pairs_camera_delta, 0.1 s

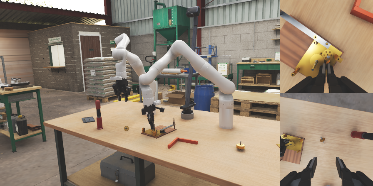R -121 38 1558, 5 98 17, -86 -5 51, 49. L 82 216 1456, 15 98 12, -20 15 -97, 3. Camera 1297, -5 -98 -18

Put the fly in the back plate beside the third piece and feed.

R: position x=+0 y=+0 z=+0 | L: position x=+1 y=+3 z=+2 rotation rx=-0.1 ry=-1.5 rz=-0.3 grip=-3
